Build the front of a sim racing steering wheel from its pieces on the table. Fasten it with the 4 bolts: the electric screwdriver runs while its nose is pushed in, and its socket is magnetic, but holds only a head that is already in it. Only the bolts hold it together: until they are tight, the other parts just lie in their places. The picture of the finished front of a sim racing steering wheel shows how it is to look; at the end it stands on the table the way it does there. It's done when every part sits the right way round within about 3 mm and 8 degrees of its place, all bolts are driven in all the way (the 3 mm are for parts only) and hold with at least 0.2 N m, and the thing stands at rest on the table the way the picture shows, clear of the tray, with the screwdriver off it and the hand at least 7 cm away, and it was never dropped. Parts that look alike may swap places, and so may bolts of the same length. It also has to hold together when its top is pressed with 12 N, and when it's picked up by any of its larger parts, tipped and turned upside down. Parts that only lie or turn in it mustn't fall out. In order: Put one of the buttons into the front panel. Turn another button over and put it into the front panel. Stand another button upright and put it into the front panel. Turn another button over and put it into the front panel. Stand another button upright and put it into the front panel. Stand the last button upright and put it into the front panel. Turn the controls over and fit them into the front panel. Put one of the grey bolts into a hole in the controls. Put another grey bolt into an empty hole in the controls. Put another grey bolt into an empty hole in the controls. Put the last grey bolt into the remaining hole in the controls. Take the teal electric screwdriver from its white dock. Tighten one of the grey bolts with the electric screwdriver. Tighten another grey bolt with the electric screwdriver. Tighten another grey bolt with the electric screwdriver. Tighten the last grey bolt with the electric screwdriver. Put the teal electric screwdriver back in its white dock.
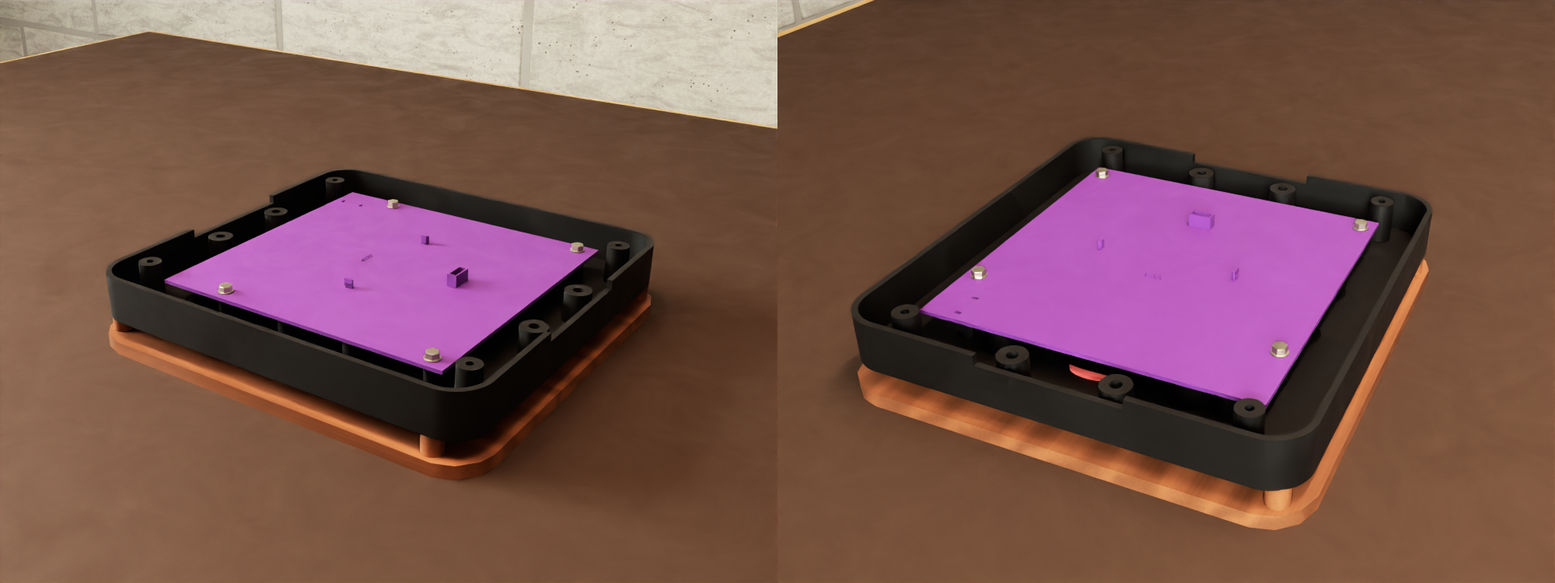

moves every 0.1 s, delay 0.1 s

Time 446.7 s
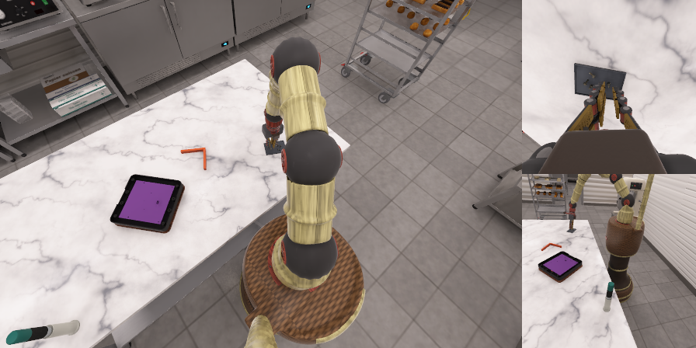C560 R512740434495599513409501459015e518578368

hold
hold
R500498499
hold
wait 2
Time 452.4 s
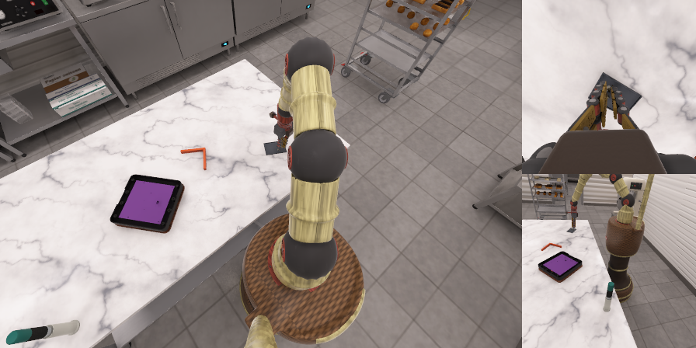C560 R525740431496600501433498426009e526579370

R513509495497489499500
R507507496498494499500
R502503498
hold
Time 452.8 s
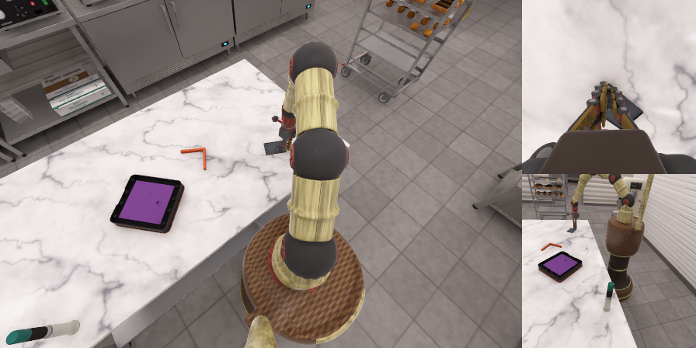C560 R530744430498600496444495417008e529583372

hold
hold
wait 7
R500499498
R500501498
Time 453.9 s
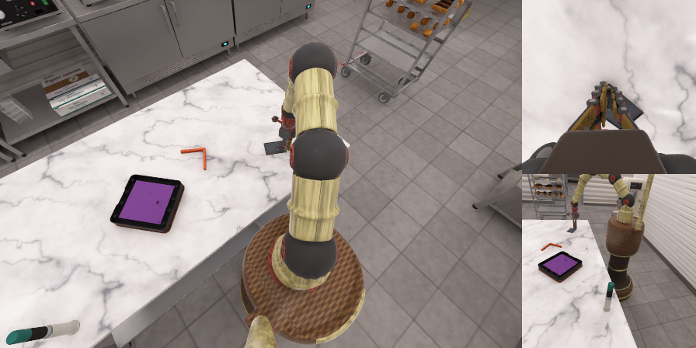C560 R530744430498600496444496418009e530583372

R500502497
R500502498
hold
hold
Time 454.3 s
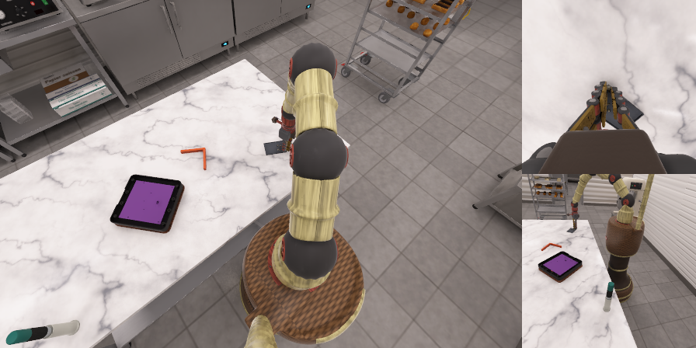C560 R530745429498600496444496418009e530584373

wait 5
R499499499500499500506
hold
hold
R500499498
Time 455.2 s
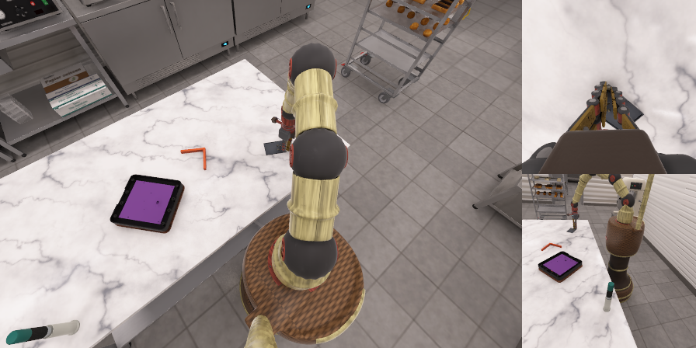C560 R530745430498600496444495417008e529584373

hold
hold
hold
hold
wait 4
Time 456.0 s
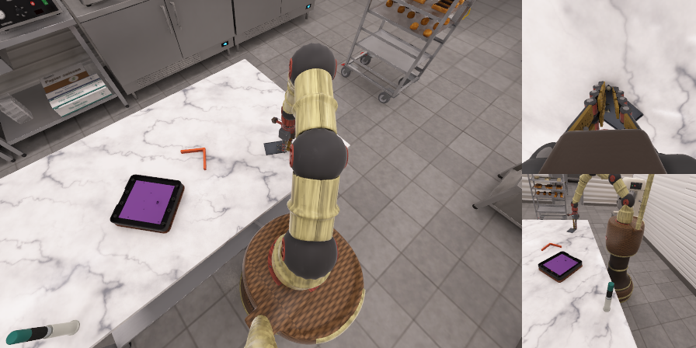C560 R530745429498600496444495417015e529584373

hold
R500498499501500501500
R500497499502500502500
R500495498504500506500
R501494498507500510500
R502494498509500513500
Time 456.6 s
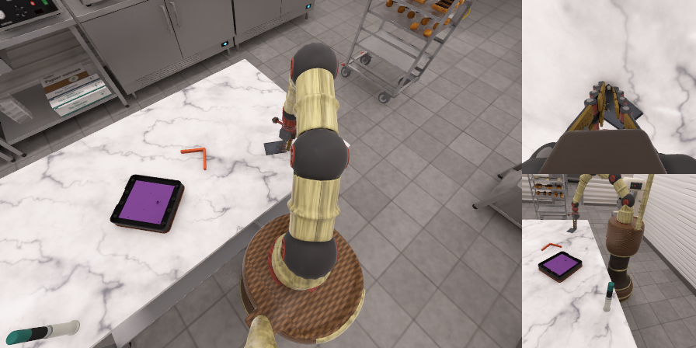C560 R530745429494600498445496417015e531583372

R503494498511500515500
R504496496511500516500
R505496496512500516500
R504497497512499516500
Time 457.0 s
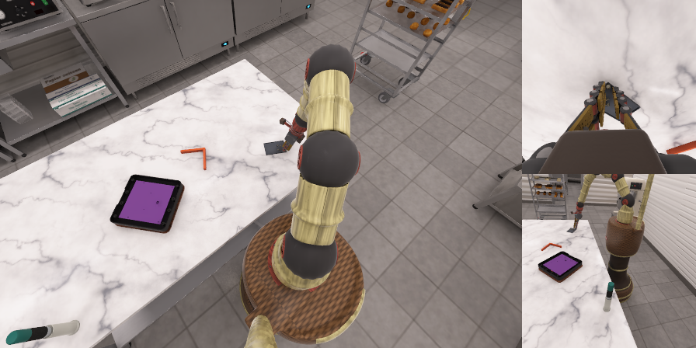C560 R530743429476596511445496416015e540582367

R503497497512499517500
R503498497512500516500
R503498497511500515500
R503497498509500512500e516520489
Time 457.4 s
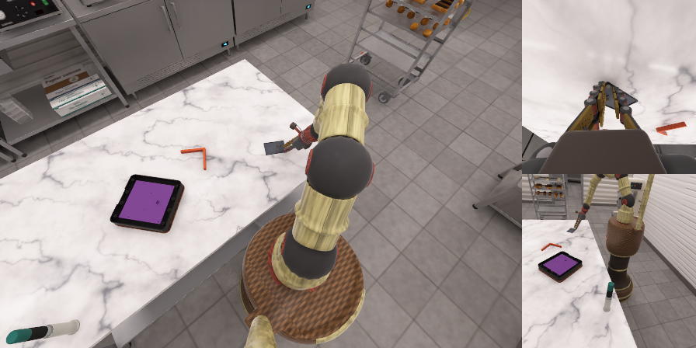C560 R531742428456586525447498415015e549589359

R502497499507500508500
R501498499504500505500
R500497500502500502500
hold
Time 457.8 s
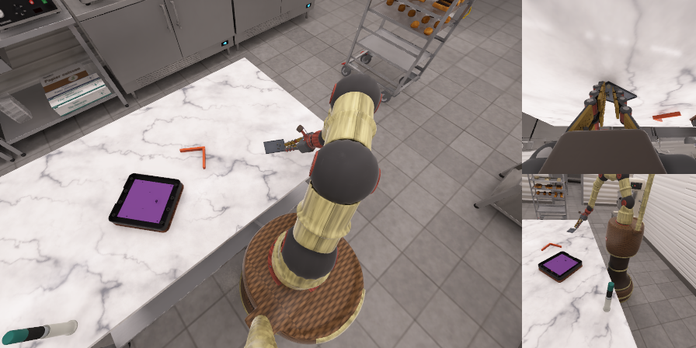C560 R531739428446577533447499415015e554591356

hold
R500498498
hold
hold
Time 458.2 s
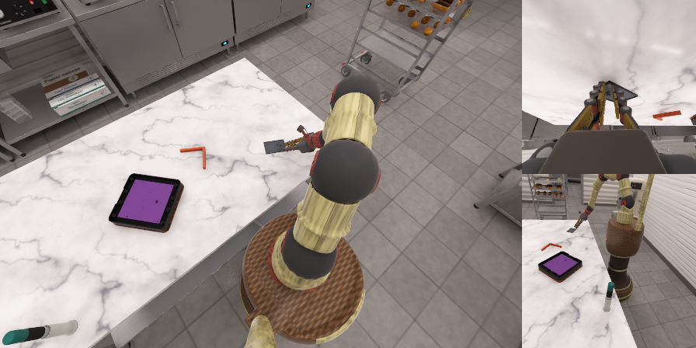C560 R531739429445577533447499415015e554592356

hold
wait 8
R499499499
R499500498
R498501498
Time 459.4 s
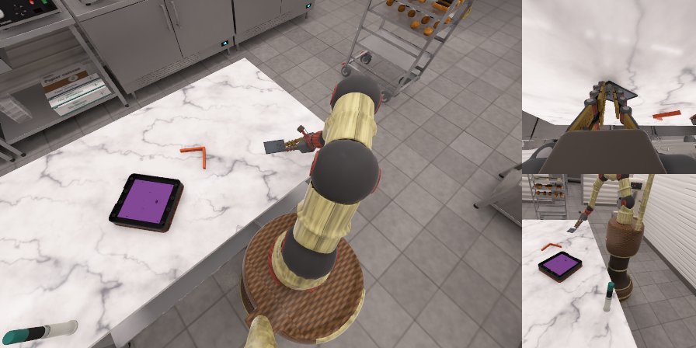C560 R531739429445577534447499415015e554592356

R498501498500500500492
R499501499
R500501499
hold
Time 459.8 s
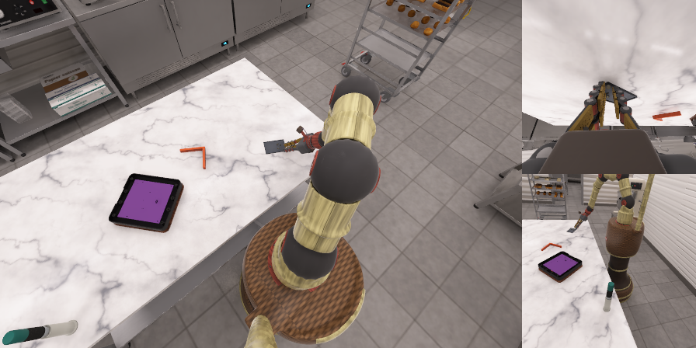C560 R531740428445577533447499415015e554593356

R500499499
hold
hold
R500498499500500500497
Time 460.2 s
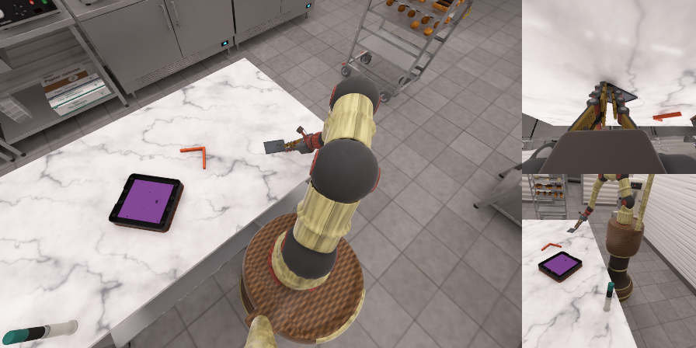C560 R531741428445577533447499415008e554593356

hold
hold
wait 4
R499497498
R498494498
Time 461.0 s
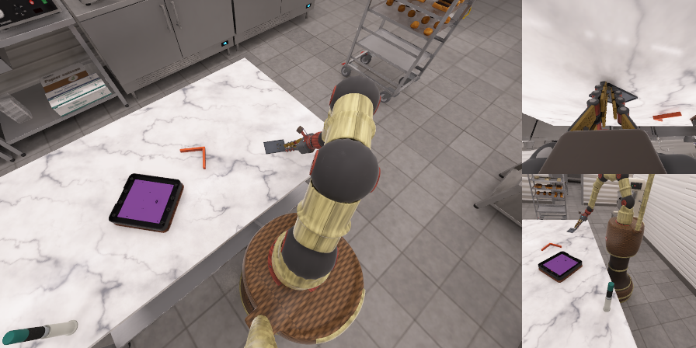C560 R531741428445577533447499415008e554593356

R494489497500498499500
R486483494499494498500
R474478490498489497500
R462476487498485496500
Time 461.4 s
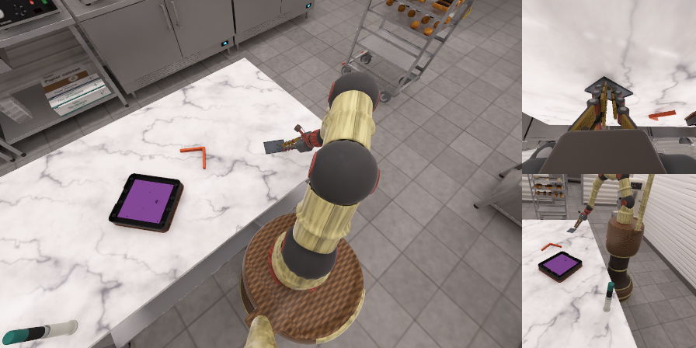C560 R527736427445578530451499413008e552590355

R454478483497482495500
R452479482497480494500
R451482482497479494500
R449485484498480494500
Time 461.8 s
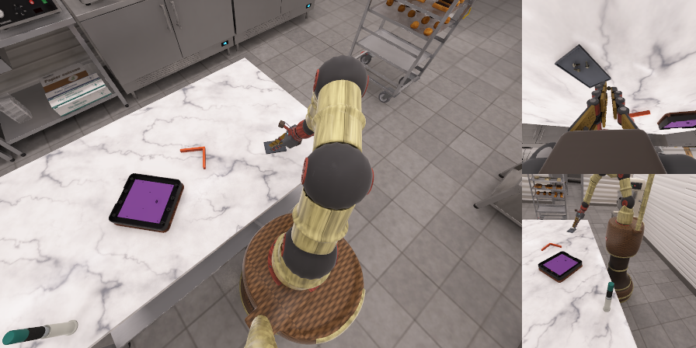C560 R512729421446582516471499404008e541580355

R447488484498480494500
R446489484499480493500
R447490483500480493500
R448490482500480494500
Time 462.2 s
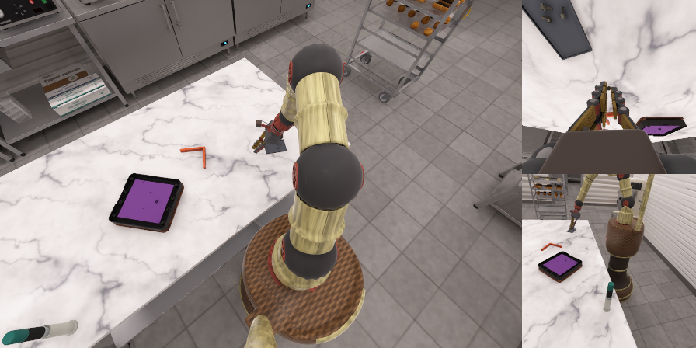C560 R489725414453588498501499400008e527574355

R449490480500480494500
R449490481501480494500
R448491482501480494500
R449492483501480494500
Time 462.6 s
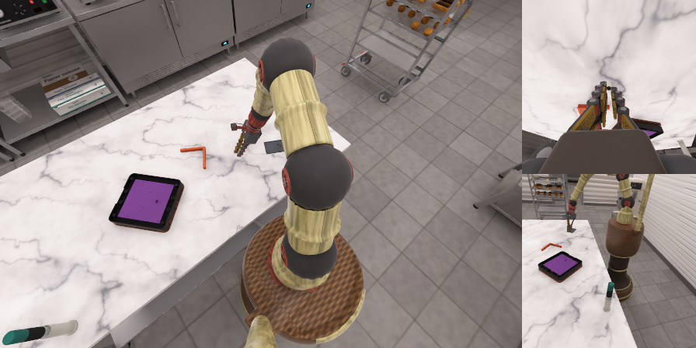C560 R471722407462592488525498403008e512570353

R449493484502480494500
R449494484503480495500
R448496483503480495500
R447495483504480495500
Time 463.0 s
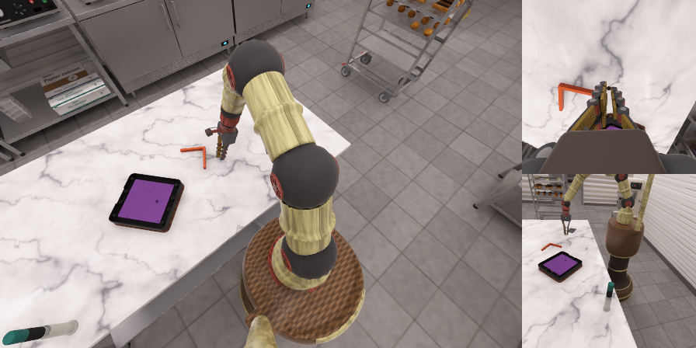C560 R448720399477595482554497416008e497569351

R446494483504481496500
R447495483504481496500
R447497484505480496500
R448498483505480496500
